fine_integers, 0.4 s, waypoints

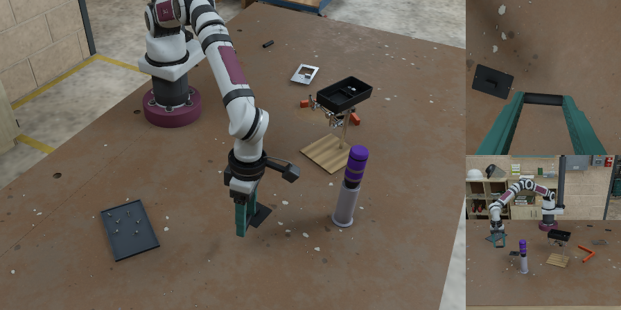R 420 -329 82, 1 0 -100, 14 -99 0, 48. Camera 682 -855 767, -37 66 -66, 87 49 1
42019,-32870,8153,31307,2180,184,4834

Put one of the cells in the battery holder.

42630,-25378,13765,29749,10309,46,4545
